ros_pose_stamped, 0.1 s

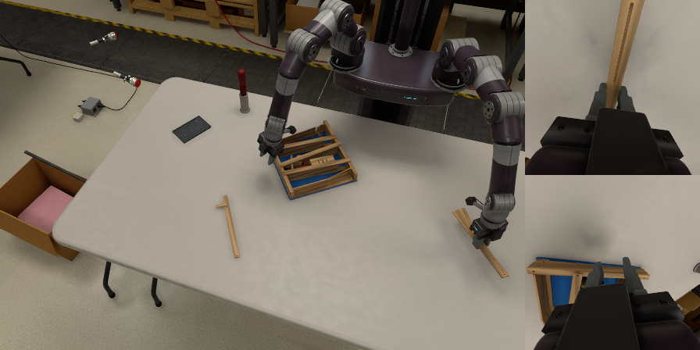R 388 -397 101, -9 -20 -98, -49 -84 22, 37. L 522 399 76, 4 10 -99, 57 -82 -6, 23. Base. Camera 1415 -18 1372, -58 -23 -78, -32 95 -4
right_pose: {position: {x: 0.3883, y: -0.3973, z: 0.1013}, orientation: {x: 0.960, y: -0.259, z: -0.015, w: 0.110}}
right_gripper: {position: 0.0372}
left_pose: {position: {x: 0.5216, y: 0.3989, z: 0.0755}, orientation: {x: -0.954, y: -0.295, z: -0.034, w: 0.041}}
left_gripper: {position: 0.0231}
base: {forward: 0.0000, left: 0.0000, turn_left: 0.000}

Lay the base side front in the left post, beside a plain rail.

right_pose: {position: {x: 0.4386, y: -0.4198, z: 0.1020}, orientation: {x: 0.968, y: -0.173, z: 0.078, w: 0.162}}
left_pose: {position: {x: 0.5358, y: 0.4193, z: 0.1172}, orientation: {x: -0.933, y: -0.330, z: -0.100, w: 0.102}}
left_gripper: {position: 0.0135}
base: {forward: 0.0000, left: 0.0001, turn_left: 0.000}
